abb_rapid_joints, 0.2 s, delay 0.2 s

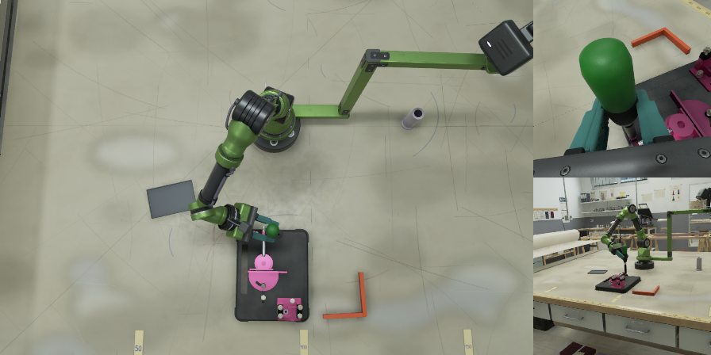R joints 22 20 -11 119 30 94 11, 350 -14 168, 22 81 -54, 96 -26 0, 36. Camera 417 -34 1364, -18 1 -98, 0 100 1
MoveAbsJ [22.5,19.7,-11.2,118.7,30.1,94.4,10.8], vmax, fine, tool0;
g_MoveTo 35.6;

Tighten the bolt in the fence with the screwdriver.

MoveAbsJ [20.7,22.8,-10.4,106.6,28.8,98.7,17.9], vmax, fine, tool0;
g_MoveTo 20.3;
